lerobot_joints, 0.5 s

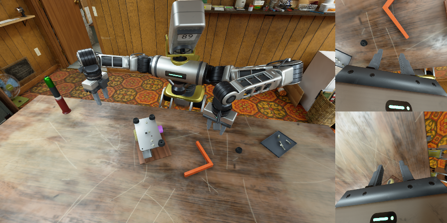R joints 107 61 -77 109 -72 113 -38, 380 -280 172, 0 0 -100, -100 0 0, 44. L joints 140 56 -126 115 -59 93 35, 347 258 130, -14 3 -99, -25 -97 0, 46. Torso joints 219. Base. Camera 822 219 635, -69 -26 -68, -34 94 -1
{"right_j1.pos": 106.8, "right_j2.pos": 61.5, "right_j3.pos": -77.4, "right_j4.pos": 108.5, "right_j5.pos": -72.5, "right_j6.pos": 112.9, "right_j7.pos": -38.4, "right_grip.pos": 40, "left_j1.pos": 140.2, "left_j2.pos": 55.8, "left_j3.pos": -125.8, "left_j4.pos": 114.7, "left_j5.pos": -58.5, "left_j6.pos": 93.4, "left_j7.pos": 35.1, "left_grip.pos": 42, "t1.pos": 218.8, "forward.pos": 0.0, "left.pos": 0.0, "turn_left.pos": 0.0}

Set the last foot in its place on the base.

{"right_j1.pos": 106.7, "right_j2.pos": 61.6, "right_j3.pos": -77.4, "right_j4.pos": 108.6, "right_j5.pos": -72.6, "right_j6.pos": 112.8, "right_j7.pos": -38.4, "right_grip.pos": 40, "left_j1.pos": 137.3, "left_j2.pos": 75.0, "left_j3.pos": -128.8, "left_j4.pos": 113.1, "left_j5.pos": -71.7, "left_j6.pos": 102.2, "left_j7.pos": 28.2, "left_grip.pos": 42, "t1.pos": 220.3, "forward.pos": -0.2, "left.pos": 0.0, "turn_left.pos": 0.0}
